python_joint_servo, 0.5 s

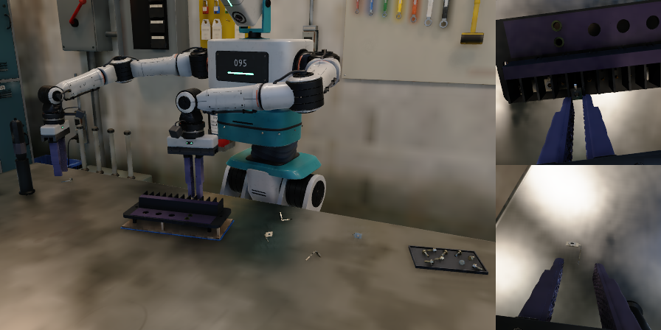R joints 79 67 -92 70 -90 78 -125, 481 -526 44, 0 0 -100, 79 61 0, 40. L joints 84 21 -94 97 -96 85 98, 433 50 69, -1 1 -100, 37 -93 -1, 13. Torso joints 327. Base. Camera 1260 807 495, -78 -55 -29, -57 82 0
right.servo_j([1.385, 1.172, -1.597, 1.219, -1.573, 1.361, -2.178])
right.gripper.move(0.040)
left.servo_j([1.470, 0.363, -1.648, 1.688, -1.675, 1.481, 1.716])
left.gripper.move(0.013)
torso.move(0.327)
base.move(0.000, 0.000, 0.000)

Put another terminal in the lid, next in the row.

left.servo_j([1.470, 0.348, -1.651, 1.672, -1.668, 1.494, 1.714])
left.gripper.move(0.000)
